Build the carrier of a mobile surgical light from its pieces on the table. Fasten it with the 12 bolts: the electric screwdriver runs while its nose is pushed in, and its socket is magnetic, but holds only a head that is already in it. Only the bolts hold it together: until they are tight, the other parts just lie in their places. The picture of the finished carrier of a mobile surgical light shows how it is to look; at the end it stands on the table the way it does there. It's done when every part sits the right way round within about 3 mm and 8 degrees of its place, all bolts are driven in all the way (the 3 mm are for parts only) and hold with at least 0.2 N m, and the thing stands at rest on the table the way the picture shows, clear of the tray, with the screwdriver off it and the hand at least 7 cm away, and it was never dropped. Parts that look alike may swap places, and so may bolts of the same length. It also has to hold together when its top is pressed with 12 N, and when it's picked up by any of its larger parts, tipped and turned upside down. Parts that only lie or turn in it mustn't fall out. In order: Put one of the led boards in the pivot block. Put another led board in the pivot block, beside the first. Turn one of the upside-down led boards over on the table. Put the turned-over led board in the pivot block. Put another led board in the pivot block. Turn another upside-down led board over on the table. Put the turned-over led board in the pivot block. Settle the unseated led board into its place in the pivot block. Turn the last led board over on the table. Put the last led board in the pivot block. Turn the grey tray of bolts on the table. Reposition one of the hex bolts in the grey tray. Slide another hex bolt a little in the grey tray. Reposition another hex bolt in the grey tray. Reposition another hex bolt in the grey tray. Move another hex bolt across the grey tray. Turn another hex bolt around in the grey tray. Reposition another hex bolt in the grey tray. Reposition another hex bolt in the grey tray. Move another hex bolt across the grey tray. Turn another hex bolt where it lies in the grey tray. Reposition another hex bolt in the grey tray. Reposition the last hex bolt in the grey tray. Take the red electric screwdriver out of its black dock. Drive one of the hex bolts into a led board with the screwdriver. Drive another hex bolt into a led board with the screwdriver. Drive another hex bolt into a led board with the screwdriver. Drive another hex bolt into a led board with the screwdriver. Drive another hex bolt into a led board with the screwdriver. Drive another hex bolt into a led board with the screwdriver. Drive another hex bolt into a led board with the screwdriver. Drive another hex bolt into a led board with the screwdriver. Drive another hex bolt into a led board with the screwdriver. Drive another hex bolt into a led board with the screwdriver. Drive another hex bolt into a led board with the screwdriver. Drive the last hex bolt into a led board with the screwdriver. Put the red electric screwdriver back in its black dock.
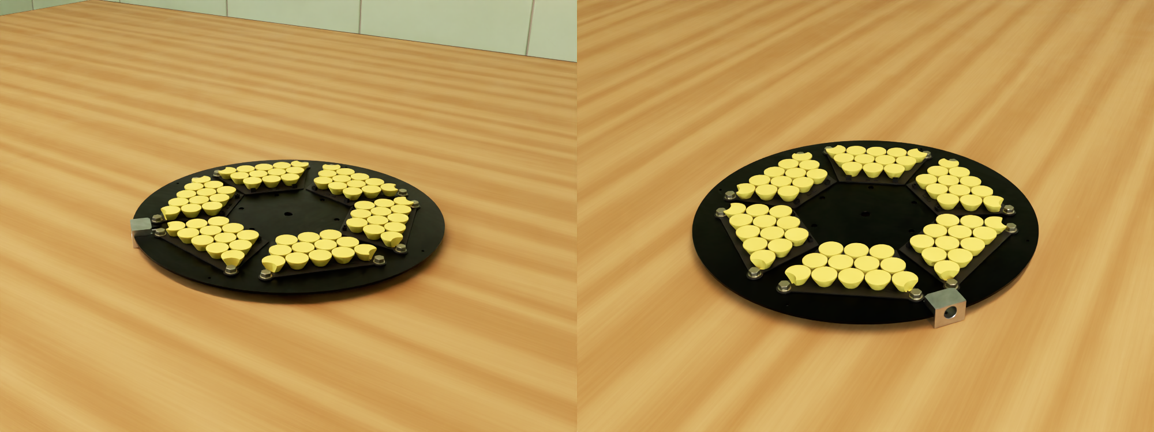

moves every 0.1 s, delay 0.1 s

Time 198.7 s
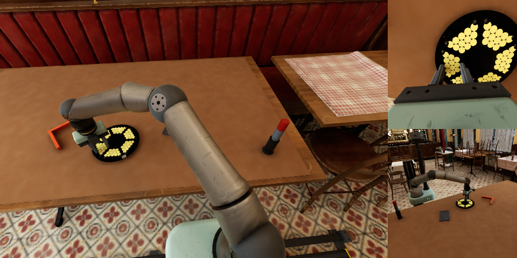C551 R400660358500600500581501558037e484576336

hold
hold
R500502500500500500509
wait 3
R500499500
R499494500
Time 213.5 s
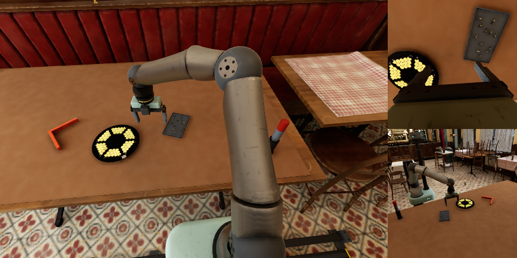C551 R458646386499600500600501492110e527553337

R539513517500511500500
R537513517500510499500
R530510514500509500500
R521507510500506500500
R512504506500503500500
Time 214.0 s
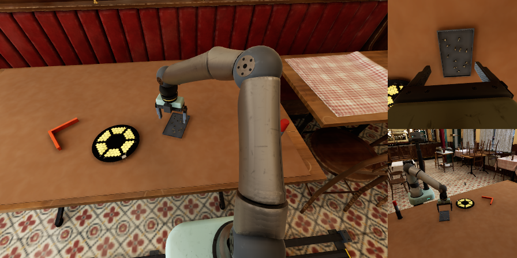C551 R478652394499600500596501473110e536553338

R504501503
hold
R500500500
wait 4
R500502500
R500508499
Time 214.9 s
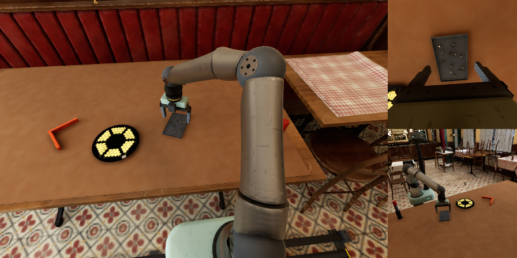C551 R479653395499600500596501472110e536554339

R499514498
R499516499500499499500
R499516500
R499514500
R500511499
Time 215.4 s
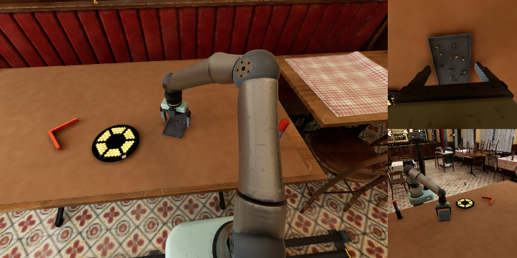C551 R479661395500600500596500472110e535557341

hold
R500501500
R500500500500500501493
hold
R501500500500500500493
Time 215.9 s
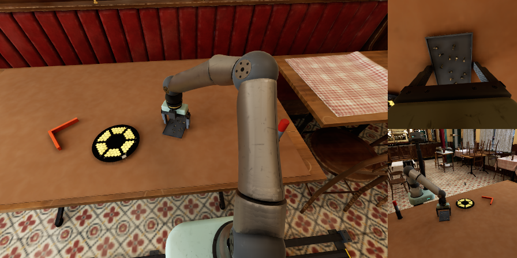C551 R479663395499600500596501472103e535557342

R500500500
R500500500500500500493
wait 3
R501500500500500500493
R501500500500500500504
hold
hold
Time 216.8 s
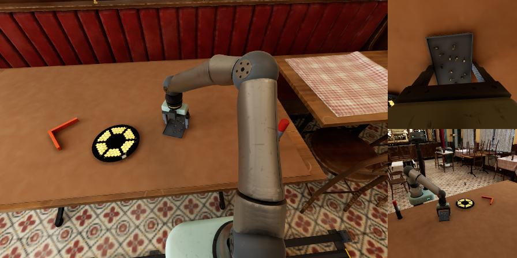C551 R479663395499600500596501472096e535557342

hold
hold
hold
hold
hold
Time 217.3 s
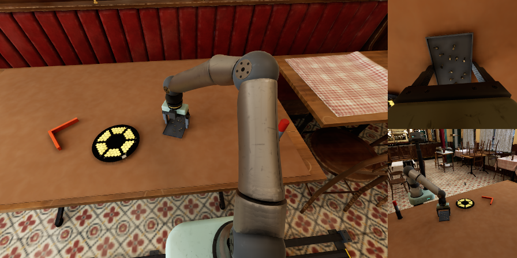C551 R479663395499600500596501472096e535557342

R500495501
R500487500
R500477500
R500469501
R501470501
R500474500
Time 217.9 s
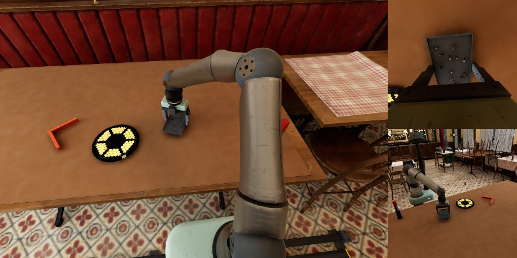C551 R480653395499600500596501472096e536553338

R500482500
hold
hold
R500498500
R500497500
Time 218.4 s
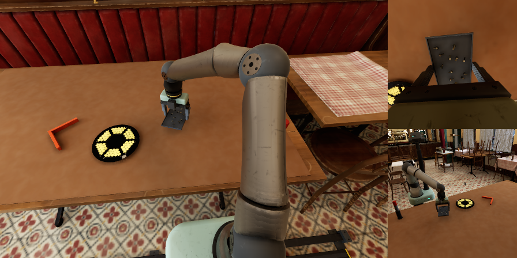C551 R480648395499600500596501472096e537551337

B500502500
B500512500
B501526500
B501540500
B501551500
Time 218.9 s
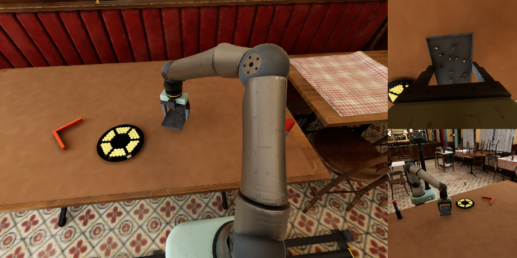C551 R480648395499600500596501472096e536551336

B501556500
B501556500
B501551500
B501542500
B501530500
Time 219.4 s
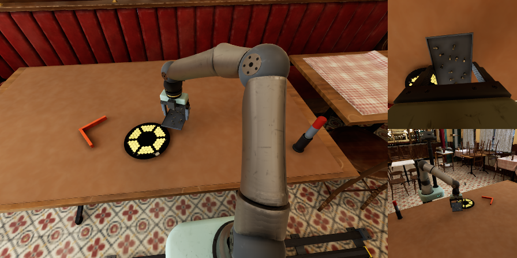C551 R480648395499600500596501472096e537551337

B500515500
hold
hold
hold
hold
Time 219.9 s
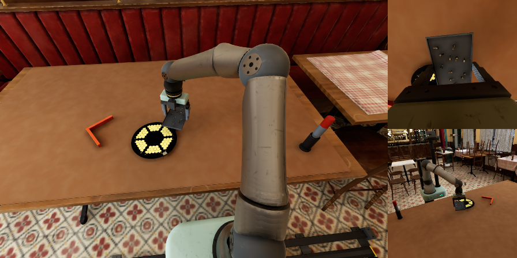C551 R480648395499600500596501472096e537551337

hold
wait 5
R504497500500502500500
R512498501500508500500
R523499502500514500500
R532499503500520500500
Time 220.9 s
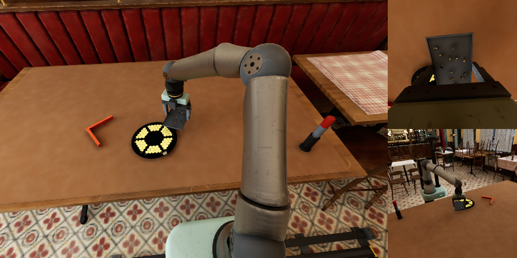C551 R483648395499600500593501464096e539550335

R537499503500524500500
R539499503500525500500
R540499503500525499500
R540499504500525499500
R539500504500525500500
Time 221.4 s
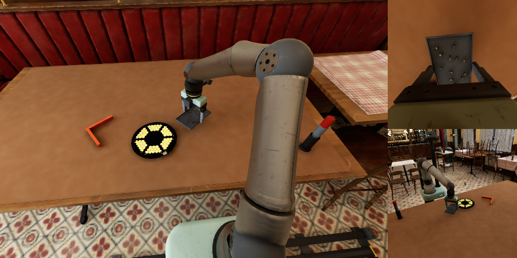C551 R504650397499600500567500426096e545546330

R539502504500525500500
R532507503500521499500
R521514503500513499500
R510518502500506500500
R504517500
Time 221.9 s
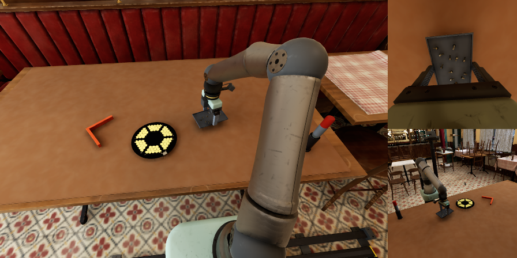C551 R520656399500600500536500407096e549547331

R500513499
R499509500
R500505500
hold
R500500500500501500514
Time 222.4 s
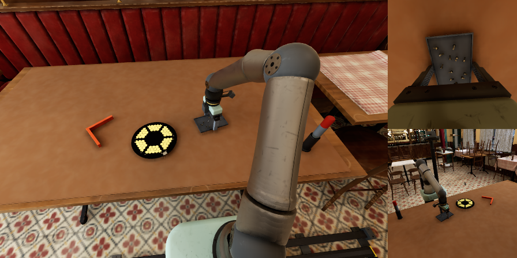C551 R521663399500600500535501406096e549549333

hold
R500499500500500500500
hold
hold
hold
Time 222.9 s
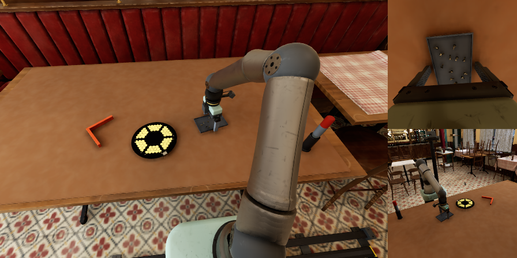C551 R521662399499600501535501406110e549549333

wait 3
R500498500
R500492500
R498486499501500497500
R494485497503500491500
R489487495504500487500
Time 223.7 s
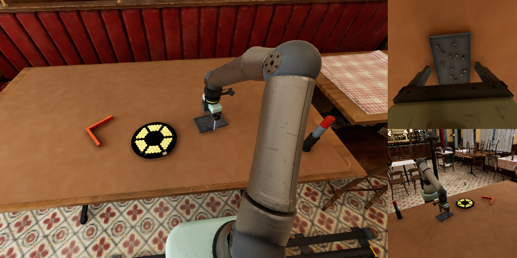C551 R520658399506600503535501406110e545546331

R488489496505500486500
R489492496505500487500
R490494496505500489500
R493495497504500491500
hold
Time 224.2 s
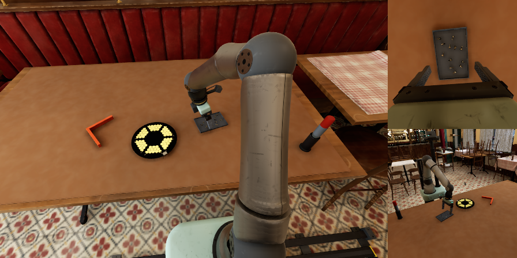C551 R514653397528595512535501406110e531542327

R499500500
hold
hold
hold
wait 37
R500500501499502501460
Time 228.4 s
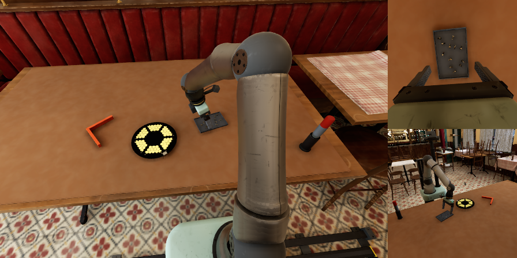C551 R514653397528595512535501406110e530542327

R502500505498506504460
R505501508498511508460
R507500510498515510460
R507500511498517511460
R507501512498517512477
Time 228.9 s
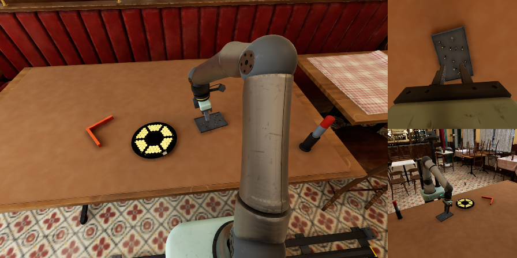C551 R516653401516599503513501401024e536545331

R507500512499516512500
R505500510500514510500
R504499508500511508500
hold
hold
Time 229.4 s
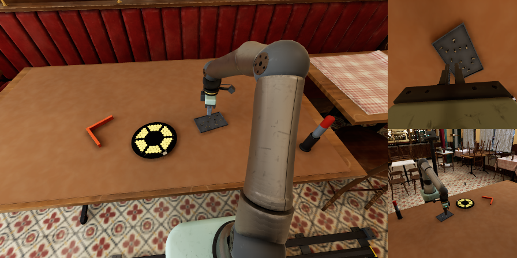C551 R519653406500600500490500401010e543548333

hold
hold
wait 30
R500502500
R501508500500501500500
R503514500
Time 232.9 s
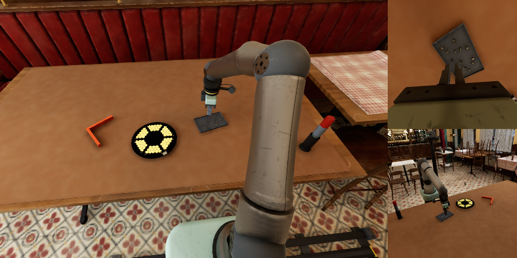C551 R519654406500600500490500400010e543549334

R504517500
R504517500501501500500
R502514500
R500509499500500500500
R500504500
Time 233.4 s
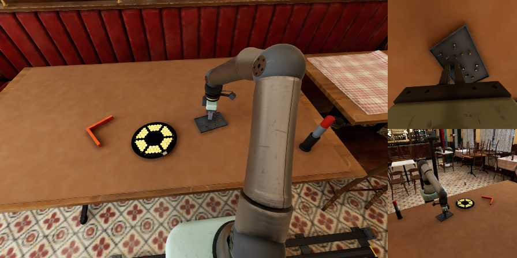C551 R520662406500600501489501401010e544551336

R500501500500500500497
R500501500500500500509
hold
R500501501500500500497
R500501500500500500497
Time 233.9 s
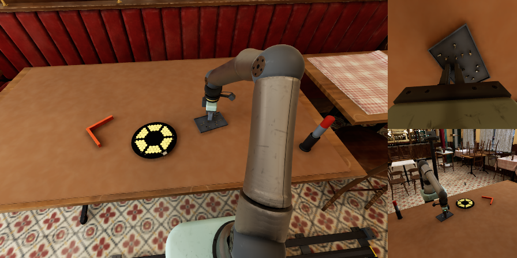C551 R520662406500600501489501401009e544552336

hold
hold
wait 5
R500497500500499500500
R500490500500497500500
R498487502500489500500
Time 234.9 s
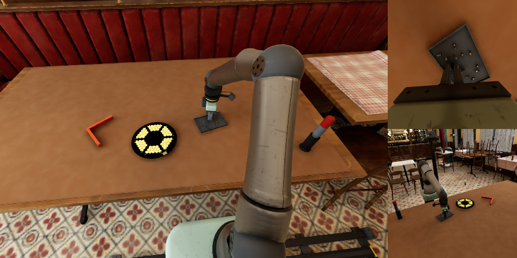C551 R520661406500600501490501400006e544551335

R495492504500477500500
R494498505500470500500
R495499505500469500500
R495501504500470500500
R494504504500473500500
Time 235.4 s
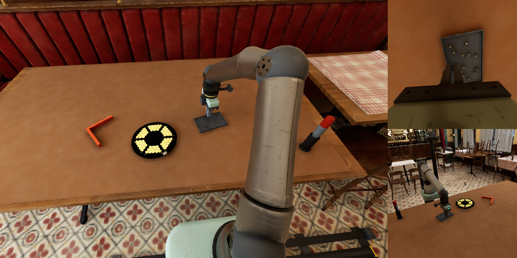C551 R518658408500600501537501407006e547553337

R496506503500481500500
R498508501500491500500
R500508500
R500504500
R500501500500500500504
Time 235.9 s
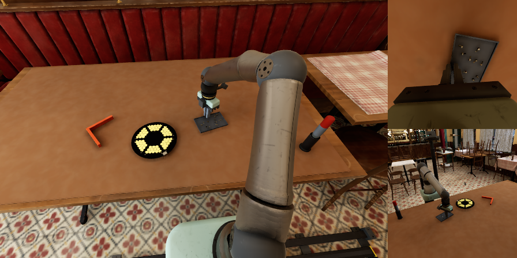C551 R517661409500600500558501419006e548556339

hold
hold
hold
hold
hold
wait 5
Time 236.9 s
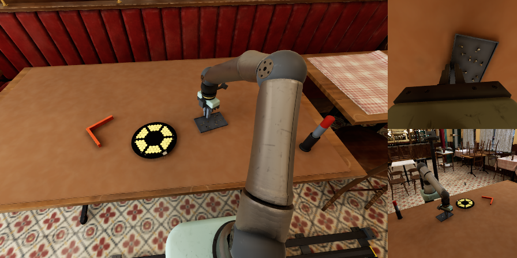C551 R517661409500600500558500419010e548556339

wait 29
R500500500
R500493500500503500500
R501487499500508500506
R504487496500519500500e500491492
R506493493500529500500
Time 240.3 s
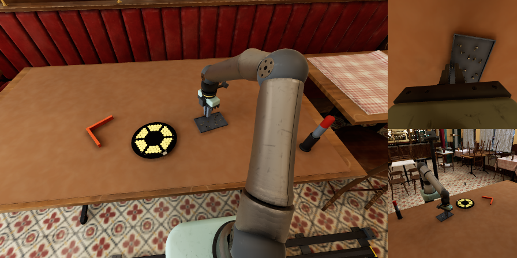C551 R517658408500600500550501413016e548553337

R507495493500532500500
R506497492500532500500
R506498492500533500500
R506498491500533500500
R506497492500532500500
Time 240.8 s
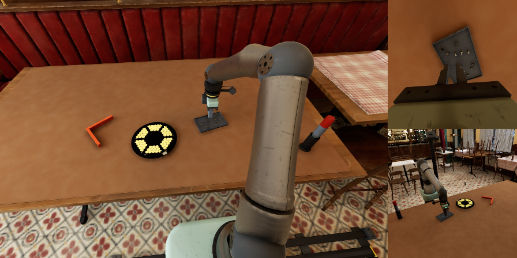C551 R520656404500600501490501400016e544547332

R507498492500532500500
R506498492500533500500
R505498492500533500500
R505498492500532500500
R506498492499532500500
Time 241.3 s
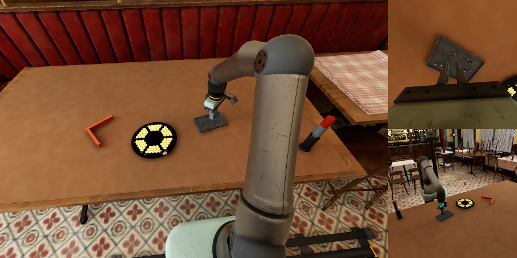C551 R523654400500600501433501426016e540543328

R506497493500532500500
R506498493500532500500
R506498493500529500500
R505499494500523500500
R502500497500512500500
